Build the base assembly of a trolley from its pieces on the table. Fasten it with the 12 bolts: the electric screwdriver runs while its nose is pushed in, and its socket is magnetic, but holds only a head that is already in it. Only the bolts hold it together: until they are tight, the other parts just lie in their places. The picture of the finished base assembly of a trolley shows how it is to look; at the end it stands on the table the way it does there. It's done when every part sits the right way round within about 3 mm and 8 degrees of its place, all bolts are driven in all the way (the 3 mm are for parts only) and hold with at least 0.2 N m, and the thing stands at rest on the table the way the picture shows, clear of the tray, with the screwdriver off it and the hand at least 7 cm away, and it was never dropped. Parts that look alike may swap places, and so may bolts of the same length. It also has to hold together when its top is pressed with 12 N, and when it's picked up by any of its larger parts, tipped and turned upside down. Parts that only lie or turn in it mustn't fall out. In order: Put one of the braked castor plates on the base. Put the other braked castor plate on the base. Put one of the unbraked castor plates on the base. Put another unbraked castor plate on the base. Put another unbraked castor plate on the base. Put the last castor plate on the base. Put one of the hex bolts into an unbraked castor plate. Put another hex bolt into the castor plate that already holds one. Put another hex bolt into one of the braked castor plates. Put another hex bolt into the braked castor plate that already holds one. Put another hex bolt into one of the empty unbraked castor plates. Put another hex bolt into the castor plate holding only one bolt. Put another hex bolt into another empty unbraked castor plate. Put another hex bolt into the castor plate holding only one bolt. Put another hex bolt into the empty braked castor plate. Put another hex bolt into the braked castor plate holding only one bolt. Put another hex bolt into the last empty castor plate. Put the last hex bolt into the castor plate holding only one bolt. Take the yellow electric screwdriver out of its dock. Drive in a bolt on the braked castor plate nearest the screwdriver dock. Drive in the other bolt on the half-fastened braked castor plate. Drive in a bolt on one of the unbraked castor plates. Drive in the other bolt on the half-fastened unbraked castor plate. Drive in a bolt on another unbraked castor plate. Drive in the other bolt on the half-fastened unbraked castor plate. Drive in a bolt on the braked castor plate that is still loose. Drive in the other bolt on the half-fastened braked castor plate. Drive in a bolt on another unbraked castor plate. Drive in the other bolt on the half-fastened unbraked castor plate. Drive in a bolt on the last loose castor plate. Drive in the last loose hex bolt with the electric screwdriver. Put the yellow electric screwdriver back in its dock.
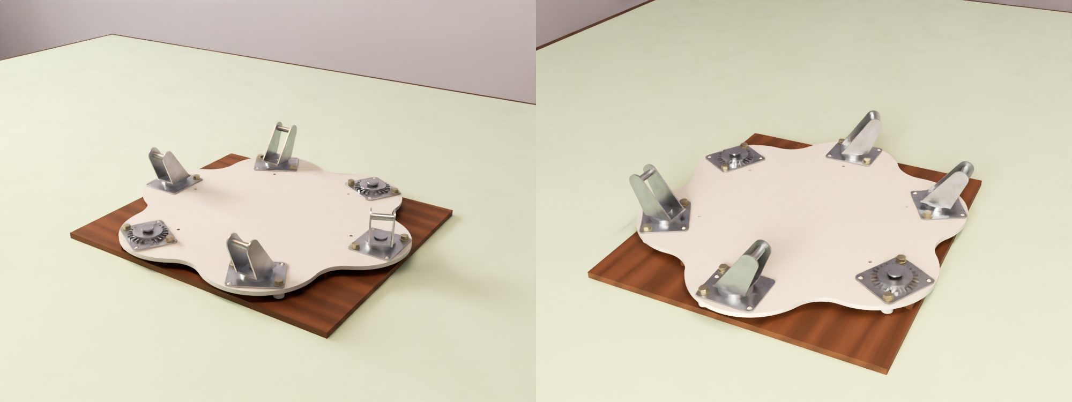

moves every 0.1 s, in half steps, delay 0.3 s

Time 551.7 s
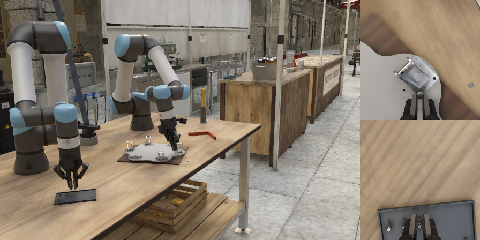C512 R400631571499600508599500511008 L494628673518598513556500417006

R500506497 L500504500
R499502494 L500504500
R501500493 L500506500
R501502493
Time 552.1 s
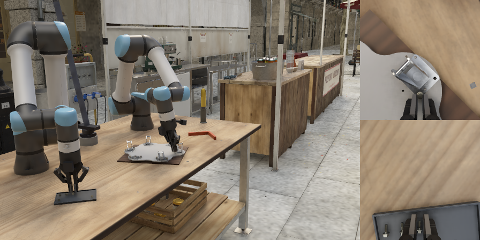C512 R400634570499600509600500510008 L494629673518598512556500417006

hold
R500504500
R500504503
hold
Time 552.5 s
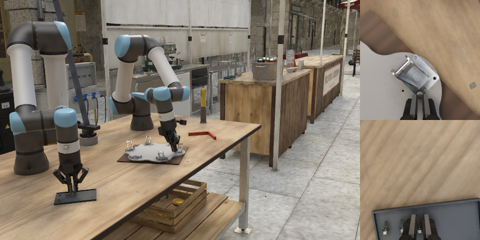C512 R400635569499600509600500510008 L494629673518598513556500417006

R499500502
hold
R500500500
hold
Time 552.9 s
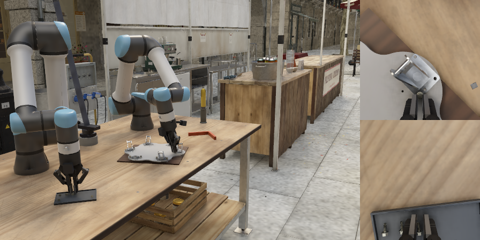C512 R400635569499600508600500510008 L493630673518598512556500417006

hold
hold
hold
R500500500500500500492
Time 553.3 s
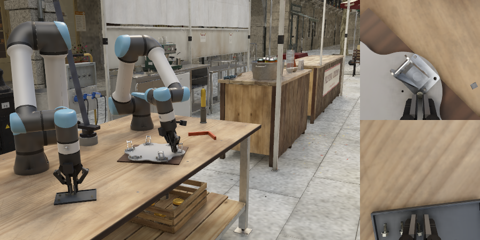C512 R400635569499600508600500510008 L494630673518598512556500417006

hold
hold
hold
hold
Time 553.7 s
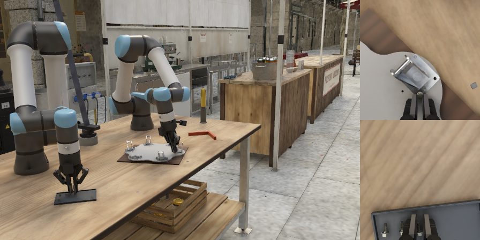C512 R400635569499600508600500510003 L494630673518598512556500417006

hold
R500498500
R499494502
R499488502
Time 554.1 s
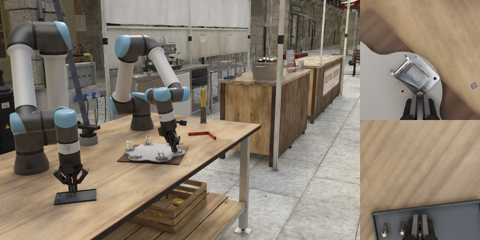C512 R400635569499600508600500510003 L494630673518598512556500417006

R500480500
R501476498
R501480498
R500490500
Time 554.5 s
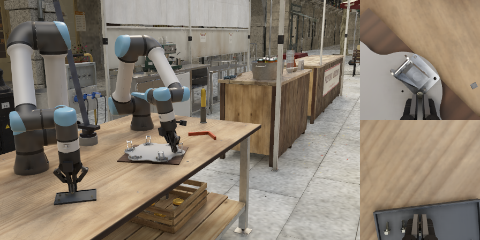C512 R399633570499600508600500510003 L494630673518598512556500417006

R500496500
hold
hold
hold
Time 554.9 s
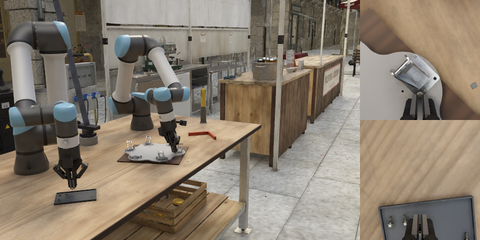C512 R400630570499600508600500510003 L494630673518598512556500417006

hold
hold
hold
hold
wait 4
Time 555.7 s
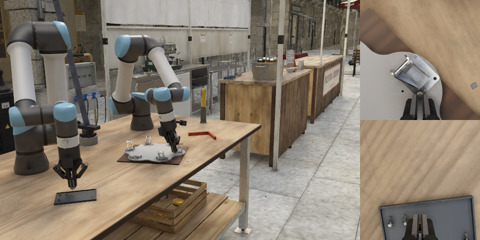C512 R400630570499600508600500510003 L494630673518598512556500417006

hold
hold
hold
hold
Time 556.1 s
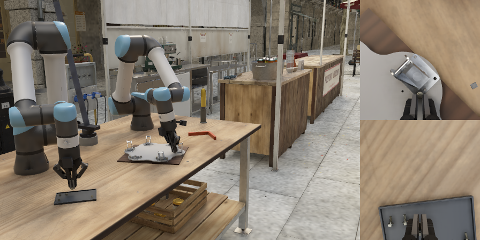C512 R400630570499600508600500510003 L494630673518598512556500417006

hold
hold
hold
hold
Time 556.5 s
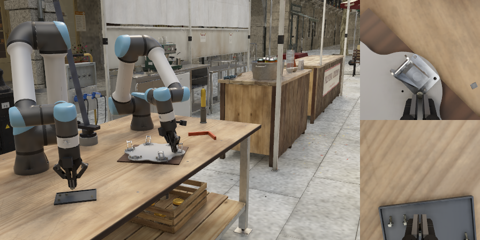C512 R400630570499600508600500510003 L494630673518598512556500417006

hold
hold
hold
hold
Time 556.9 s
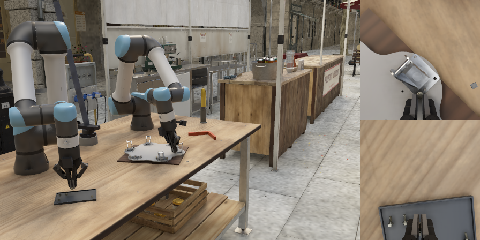C512 R400630570499600508600500510003 L494630673518598512556500417006

hold
hold
hold
hold
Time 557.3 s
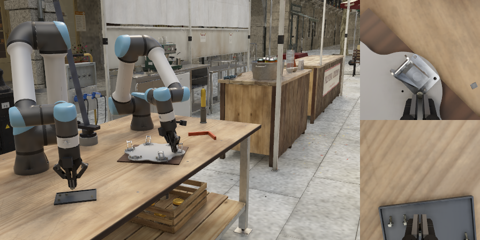C512 R400630570499600508600500510003 L494630673518598512556500417006

hold
hold
hold
hold
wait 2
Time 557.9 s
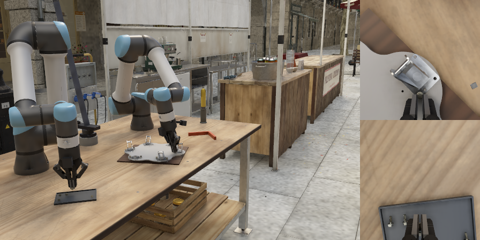C512 R400630570499600508600500510003 L494630673518598512556500417006

hold
hold
hold
hold
hold
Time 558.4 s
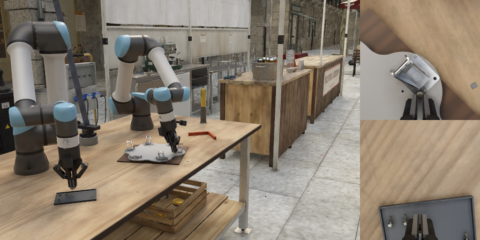C512 R400630570499600508600500510003 L494630673518598512556500417006

hold
hold
hold
hold
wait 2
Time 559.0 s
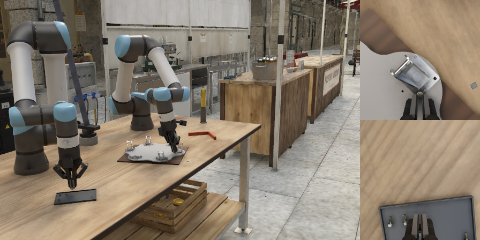C512 R400630570499600508600500510003 L494630673518598512556500417006

hold
hold
hold
hold
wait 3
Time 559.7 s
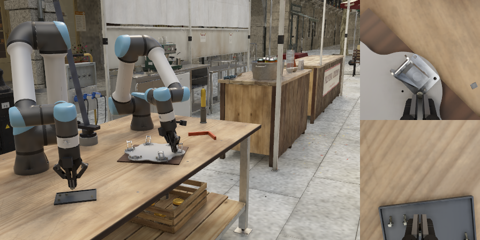C512 R400630570499600508600500510003 L494630673518598512556500417006

hold
hold
hold
hold
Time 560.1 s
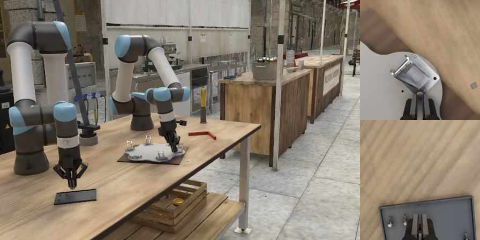C512 R400630570499600508600500510003 L494630673518598512556500417006

hold
hold
hold
hold
hold
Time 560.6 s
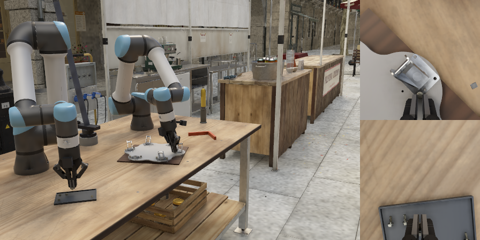C512 R400630570499600508600500510003 L494630673518598512556500417006

hold
hold
hold
hold
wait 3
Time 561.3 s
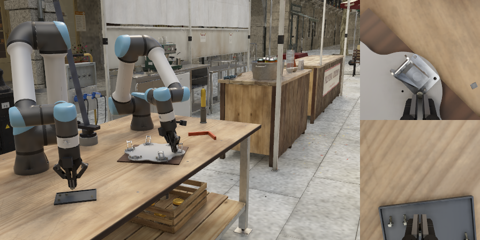C512 R400630570499600508600500510003 L494630673518598512556500417006

hold
hold
hold
hold
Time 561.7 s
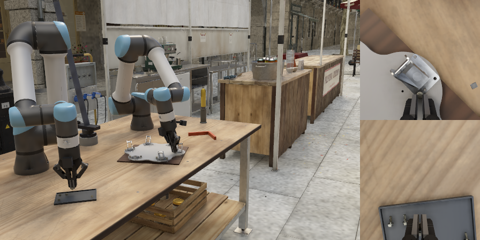C512 R400630570499600508600500510003 L494630673518598512556500417006

hold
hold
hold
hold
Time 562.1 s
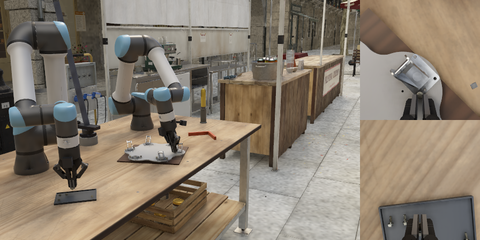C512 R400630570499600508600500510003 L494630673518598512556500417006

R502498501
R502494504501506498500 L500502500
R504490508504514498500 L500504500
R508488515508528499500 L500504500
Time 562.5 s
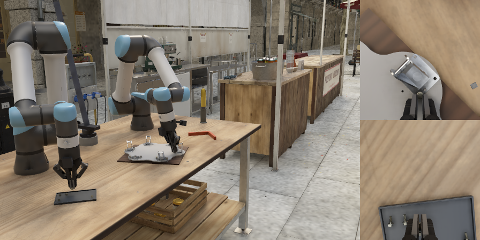C512 R400630570499600509600500510003 L494630673518598512556500417006

R514488524513546500500 L500504500
R517490533520560501500 L500504500
R522492536524570502500
R525494539526576503500
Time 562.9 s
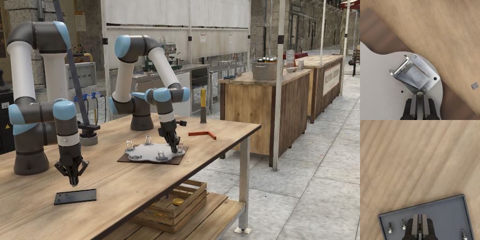C512 R401627572501599513600500493003 L494630673518598513556500417006

R524496540528574507500 L502502501500500500514
R521496544531574510500 L502502501500500500505
R521496544533574514500 L500502500
R522494542534570515500
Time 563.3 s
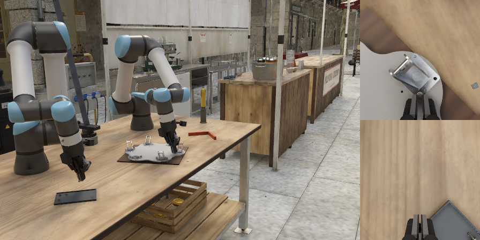C512 R406626581510596527582507443003 L493631673518598512556500417006

R524494540536570519500 L498498499
R524496540537568521500 L498492499
R524498540538568524500 L495482496
R525496539541566526500 L494468495
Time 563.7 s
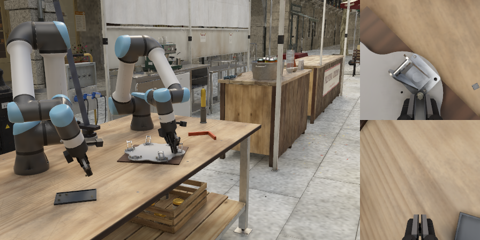C512 R411625590519589541539532414003 L494631673518598513556500417011

R524494540542562527500 L489458491500504500500
R521494541544560531500 L480454483500514503500
R521496541544558534500 L466458475501528506500
R521498541546556536500 L448464462499548507500
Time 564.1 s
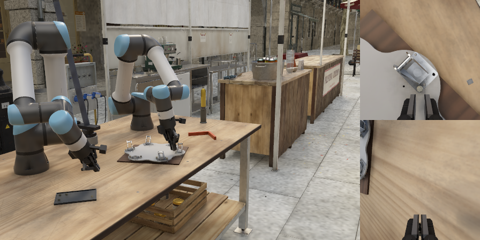C512 R417624599527579555486559421003 L492626672518598512555500417011

R524498540547554537500 L432472454499564510500
R525496539548550540500 L426478449499574510500
R525496539549548541500 L424482444498580509500
R525496539551546542500 L422482443496584507500
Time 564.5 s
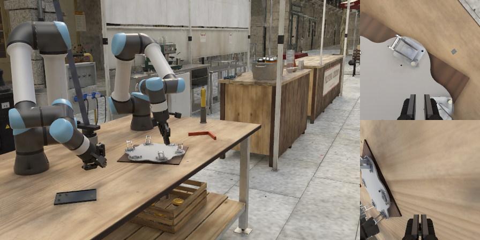C512 R422623608535567566441570460003 L483617666517598507530502405011

R523496538552542544500 L422482443495584506500
R523496538554538545500 L422482443495582503500
R523496538553536546500 L421482439493584499500
R522496534546528541500 L422480440491582498500
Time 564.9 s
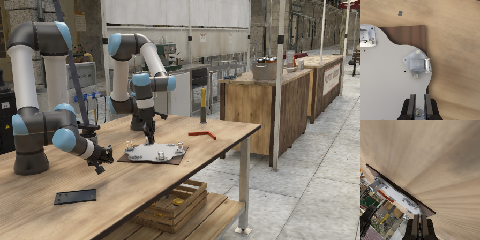C512 R427622616541552575415552510003 L466612654512599497469501405011

R517498530538522532500 L422482443493580496500
R512500520526516522500 L428488445491576495500
R505500512515508513500 L439496452491568495500
R502500504508504506500 L454506464493550496500
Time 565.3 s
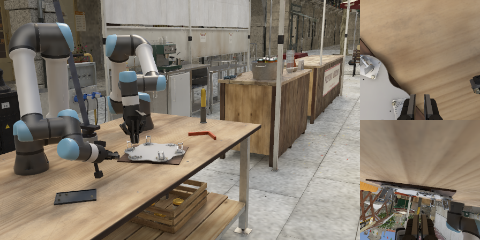C512 R433621624546537581411512544003 L448608641508599486419498442011

L471512479494532498500
L485514490497516497500
L497512497
hold
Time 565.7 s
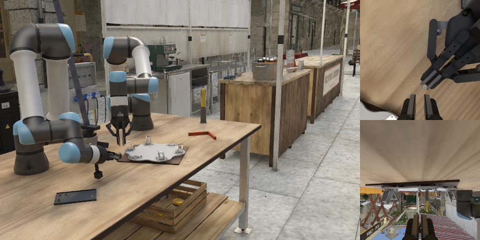C512 R434621626548532582414500551003 L436608632503598479401500483011

hold
hold
hold
hold
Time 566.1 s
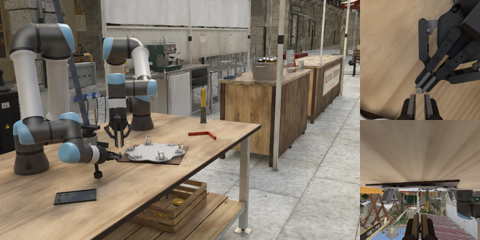C512 R434621626548532582414500551003 L435610631503598478401500487011

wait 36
L500504500
L503510500
L503516500
L503518500
L500518500
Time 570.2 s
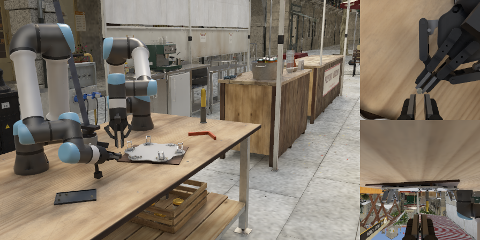C512 R434621626548532582414500550003 L435611631503598478401500487011

L499514502
L499510502
hold
L501502498
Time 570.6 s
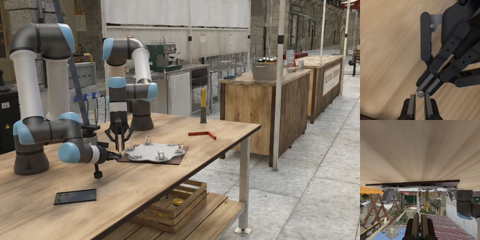C512 R434621626548532582414500550003 L435614631503598478401500487011

hold
hold
hold
hold
